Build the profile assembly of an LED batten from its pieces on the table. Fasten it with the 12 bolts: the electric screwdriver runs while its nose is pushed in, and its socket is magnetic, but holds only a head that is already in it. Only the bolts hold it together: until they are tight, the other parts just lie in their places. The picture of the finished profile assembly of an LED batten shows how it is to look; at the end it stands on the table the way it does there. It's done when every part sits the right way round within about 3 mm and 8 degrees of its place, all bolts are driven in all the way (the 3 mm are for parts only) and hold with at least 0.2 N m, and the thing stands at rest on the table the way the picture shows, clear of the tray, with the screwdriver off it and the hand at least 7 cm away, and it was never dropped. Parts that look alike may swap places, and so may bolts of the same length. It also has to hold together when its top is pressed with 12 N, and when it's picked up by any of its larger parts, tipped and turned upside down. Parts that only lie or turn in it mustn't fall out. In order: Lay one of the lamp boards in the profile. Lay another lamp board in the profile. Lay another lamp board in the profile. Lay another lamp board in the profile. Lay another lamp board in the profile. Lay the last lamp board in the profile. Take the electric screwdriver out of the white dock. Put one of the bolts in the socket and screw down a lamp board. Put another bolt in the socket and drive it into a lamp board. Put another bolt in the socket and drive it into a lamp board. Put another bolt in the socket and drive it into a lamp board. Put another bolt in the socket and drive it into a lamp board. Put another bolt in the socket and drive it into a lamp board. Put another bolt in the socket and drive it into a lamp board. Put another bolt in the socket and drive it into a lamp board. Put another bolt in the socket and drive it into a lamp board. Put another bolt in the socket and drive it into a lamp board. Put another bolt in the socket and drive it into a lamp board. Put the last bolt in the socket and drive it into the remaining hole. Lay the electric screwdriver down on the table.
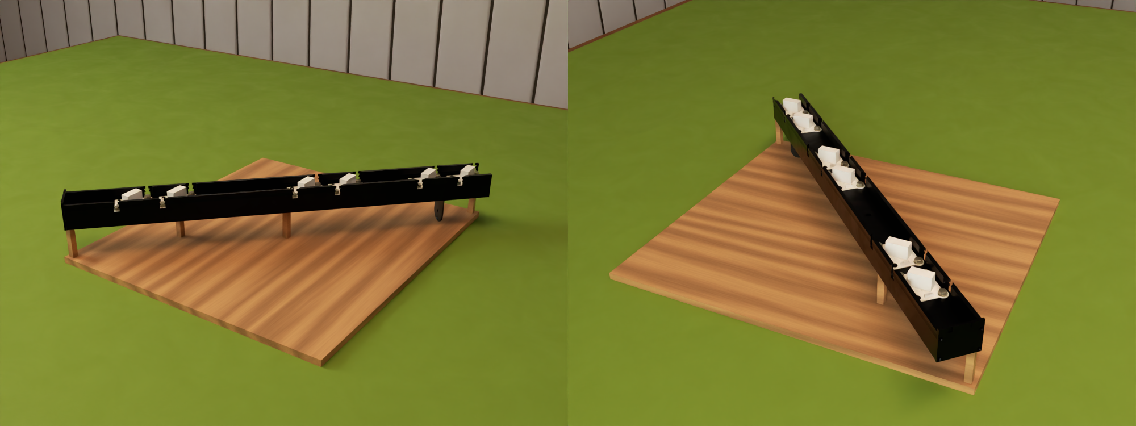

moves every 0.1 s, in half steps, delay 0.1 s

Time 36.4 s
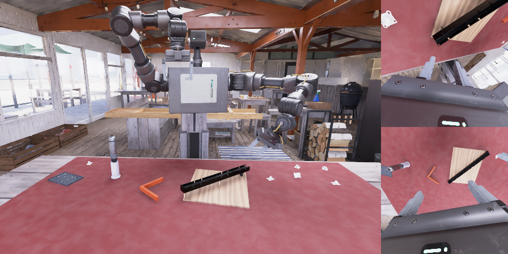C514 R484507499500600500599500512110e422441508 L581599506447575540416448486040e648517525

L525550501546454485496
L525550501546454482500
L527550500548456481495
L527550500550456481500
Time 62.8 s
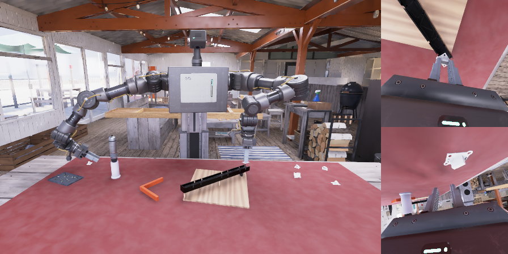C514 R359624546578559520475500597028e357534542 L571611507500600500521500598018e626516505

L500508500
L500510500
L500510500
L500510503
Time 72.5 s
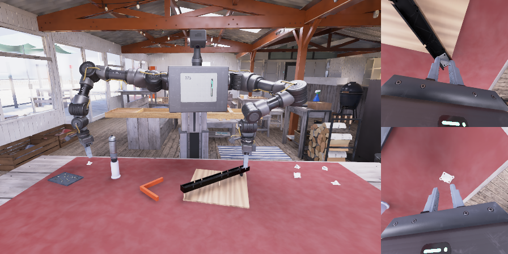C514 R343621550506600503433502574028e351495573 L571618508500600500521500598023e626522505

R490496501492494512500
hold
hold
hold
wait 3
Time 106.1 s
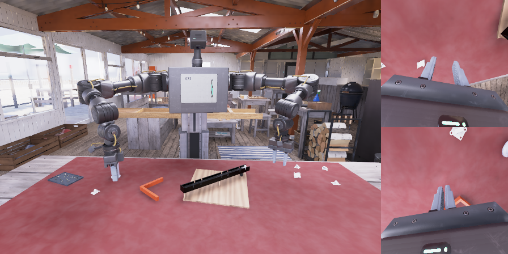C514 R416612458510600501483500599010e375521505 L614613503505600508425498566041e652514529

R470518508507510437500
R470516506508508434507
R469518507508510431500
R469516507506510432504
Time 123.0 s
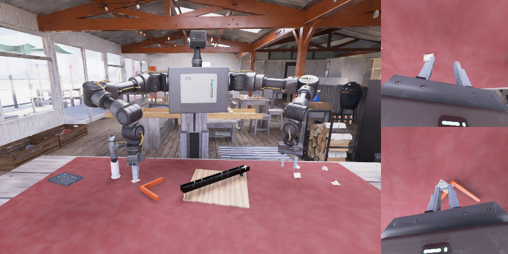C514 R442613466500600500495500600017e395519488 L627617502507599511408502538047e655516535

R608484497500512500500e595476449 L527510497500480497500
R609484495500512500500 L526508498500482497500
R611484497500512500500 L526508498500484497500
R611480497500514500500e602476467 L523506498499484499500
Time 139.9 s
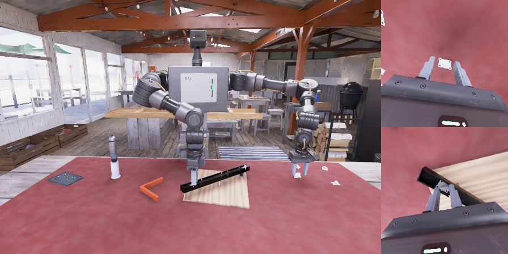C514 R503618463500600500521500598023e452519474 L641629502506599512400506500047e656523537

L500510500
hold
hold
L499500501500500500497
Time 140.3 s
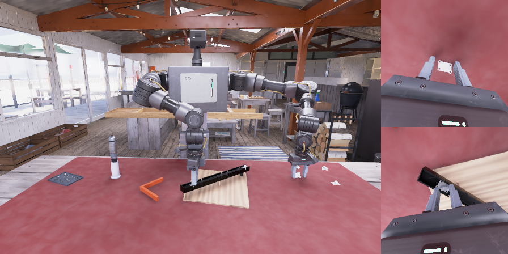C514 R503618463500600500521500598024e452519475 L641631502506599512400506499047e655524537

L499500501500500500496
L500500500500500500508
L500500500500500500497
hold
hold
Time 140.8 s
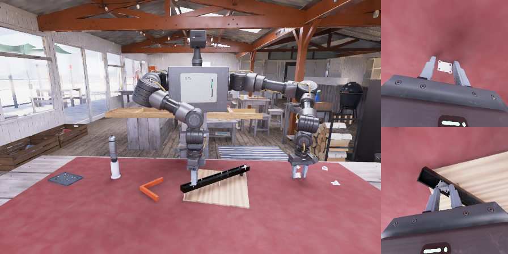C514 R503618463500600500521500598024e452519475 L641631502506599512400506499044e655524537

hold
L500498500500500500497
hold
L500500500500500500497
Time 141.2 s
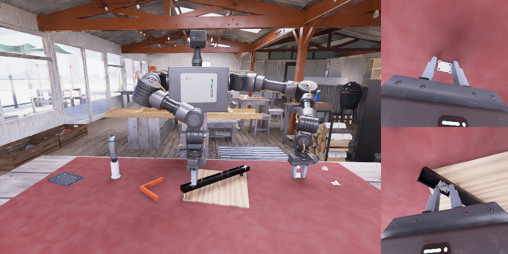C514 R503618463500600500521500598023e452519475 L641631502506599512400506499038e655524537

L500500500
L500500500500500500497
hold
L500500500500500500497
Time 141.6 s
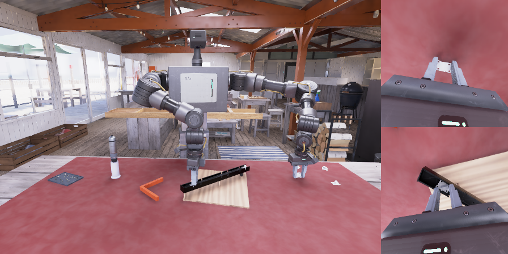C514 R503618463500600500521500598023e452519475 L641631502506599512400506499033e655524537

hold
hold
L500500500500500500496
L500500500500500500508
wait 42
R499498501 L499496501
R499488501 L499478501
R499478501 L494456500496500501500
R500466503 L480444496481498503500
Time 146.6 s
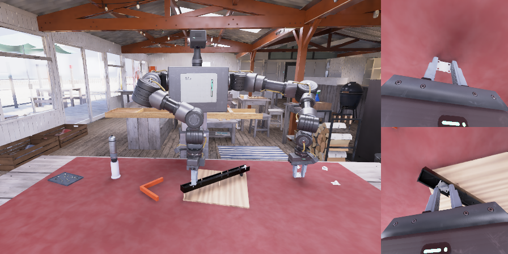C514 R503617463500600500521500598023e451518474 L641629502506599512400506499032e657521538

R501460504500500497500 L465444494464496508500
R505456506499498490500 L448450490448494512500
R509454510501494480500 L438454488438492513500
R509456513501492472500 L433454488434490514500
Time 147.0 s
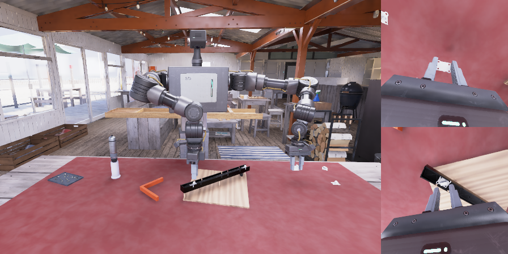C514 R504609464504600500520499598023e445513474 L633618501501599486400500495032e664518556

R511458512503492465500 L431452487434492517500
R512460513502492463500 L435454488437492514500
R512462513502492466504 L440456490440492514500
R512464513502492469500 L448458490446492511500
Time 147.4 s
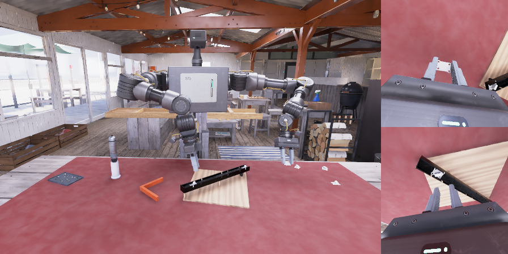C514 R506600467527596502513495599023e429513475 L620609498494584446401488492032e668520574

R512466513501492472500e438504513 L455460489448494512500e498536534
R511468512501494472497 L458462489451494509500
R511468512501494472500 L457460488450494510500e484582501
R511464515502492469500 L453456486448490512500
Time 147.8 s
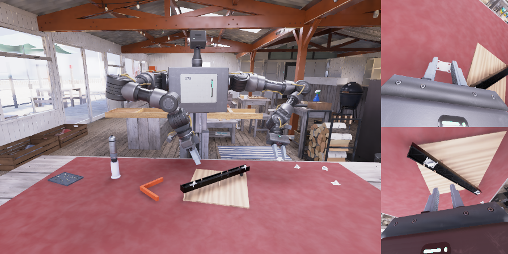C514 R509594469545589504507492599025e418515478 L610601496491560421403478494032e667529577

R512460516502492466500 L444452483451482517500
R512456516502492463500 L432444478459470529500e431664471
R512454516503490462500 L422440473465462539500e396696481
R510456518502490463500 L422444471471460542500e358710504
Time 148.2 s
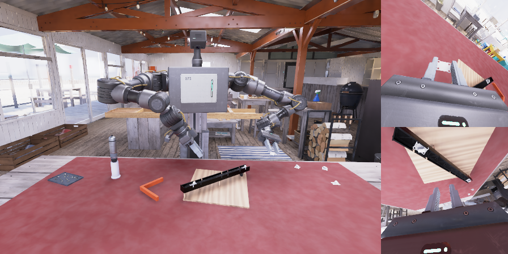C514 R511585472564577508500490600024e406519482 L598590492496533406409460490032e655558573

R509454519502490463505 L422446471474460543500e313714529
R510454518502492463500 L428450474477460543500e276694541
R509454519502492463500 L427454479474460543500e252656536
R510454518502492463497 L421460485471464542500e267606535
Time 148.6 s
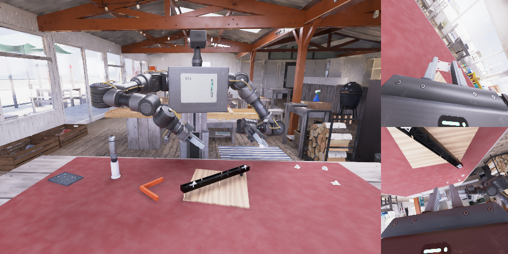C514 R513576476580558513491491599029e398525487 L583579487514518403430433477032e615595579

R510450518500490462500 L414466492464474541500e299564547
R510450518500490462500 L409476498456492535500e382528561
R510450520502490460500 L406484507446508530500
R512450519502490460500 L402494514441518527500
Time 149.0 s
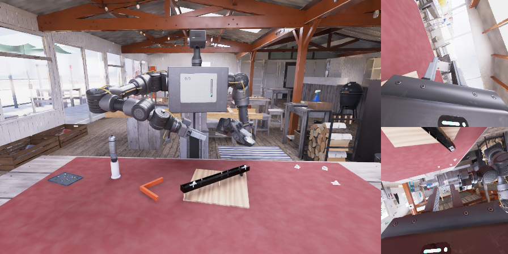C514 R515567479591536519482494598027e393531492 L566573485525499403453412489032e588604588

R513454518502490460500 L397502520438520527500
R513458515503492462500 L395506525438522524500
R516460518502492463504 L395504530439520522500
R523464520501494472500 L399504532441520524500
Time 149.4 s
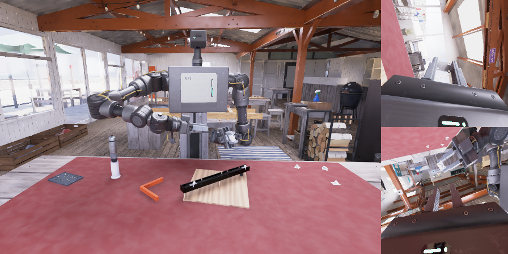C514 R518556483596508526474499597028e393539494 L543573490515457411473411538032e583604589

R536470522501494480500e525522491 L403504533441520527500
R542480519501496489497 L411502527439518525500
R543488518 L420496519444516524500
R538494515 L442476499458512516500
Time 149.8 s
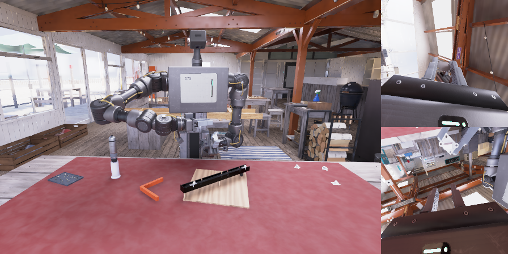C514 R524552487596499528472501596031e399543492 L527574496515430430492428569032e561604585

R532498511500502500496 L465458483477508510500e457490453
R528500507500502500509 L491456473
R524500505 L504464475
R514500504 L506480486
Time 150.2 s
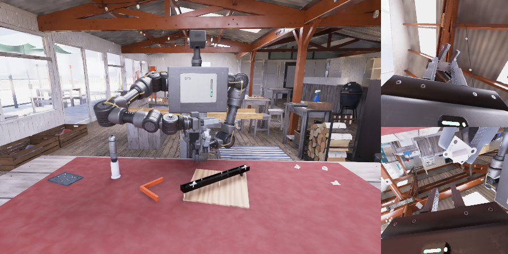C514 R531551489596498528472501596030e403544490 L521567492517422440501439579032e556603577

L502492496
L499498501499500499500
L500500500
hold
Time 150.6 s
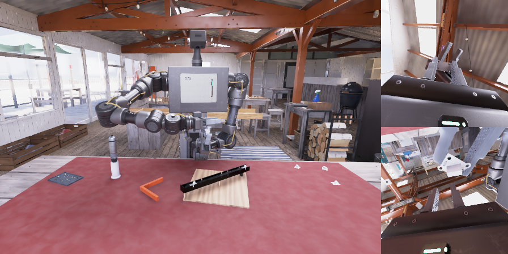C514 R531551489596498528472501596030e403544490 L521565491516421440500439580032e557603576

R500500500500500500503
hold
hold
hold
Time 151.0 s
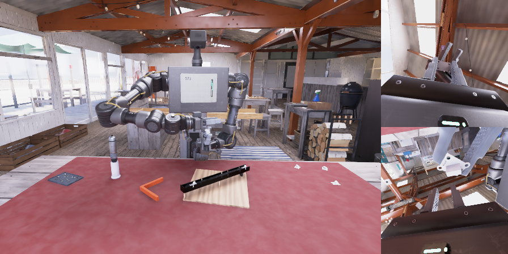C514 R531551489596498528472501596030e403544490 L522565491516421440500440580032e557603576

R501500499501500501503
R501500499501500501497
hold
hold
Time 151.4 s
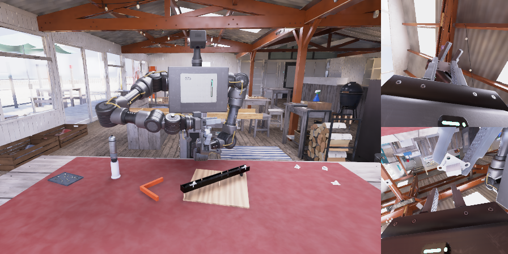C514 R531551489596499528472501596030e403544490 L522565491516421440500440580032e557603576

hold
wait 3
R500500500500500500503
hold
hold
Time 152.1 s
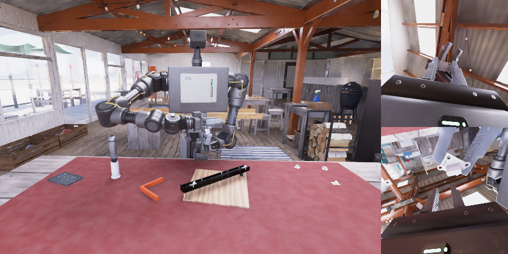C514 R531551489596499528472501596033e403544490 L522565491516421440500440580032e557603576

R501500501500500500497
hold
hold
hold
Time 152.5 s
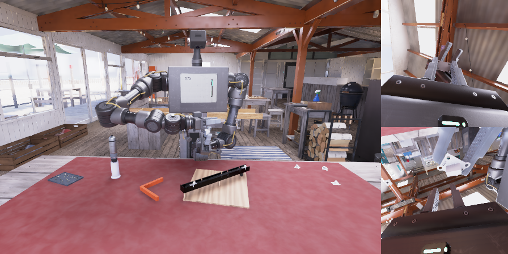C514 R532552489596499528472501596030e403544490 L522565491516421440500440580032e557603576

hold
hold
hold
R500500500500500500503
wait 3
R500500500500500500503
R500498500500500500497
hold
hold
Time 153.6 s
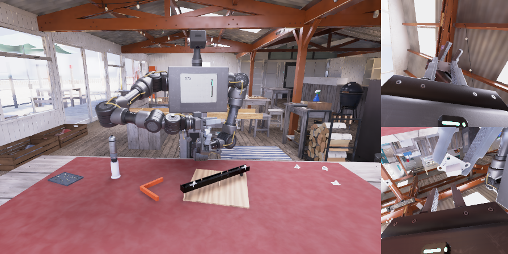C514 R532551489596499528472501596033e403544490 L522565491516421440500440580032e557603576

hold
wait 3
R500500500500500500503
hold
hold
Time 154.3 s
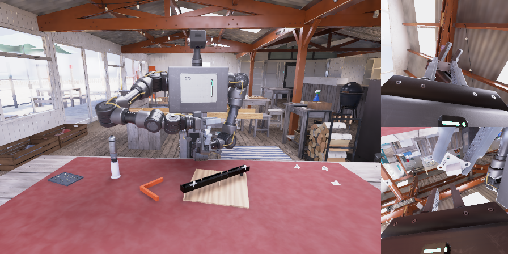C514 R531551489596499528472501596033e403544490 L522565491516421440500440580032e557603576

R500500500500500500497
hold
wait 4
R501500501500500500503
hold
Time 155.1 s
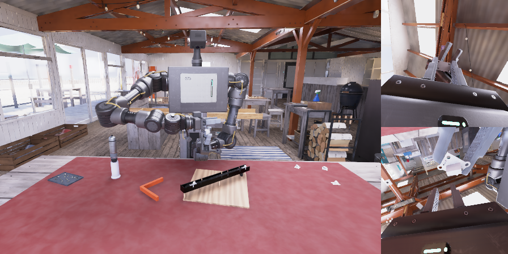C514 R531551489596499528472501596030e403544490 L522565491516421440500440580032e557603576

hold
R500500500499500499497
hold
hold
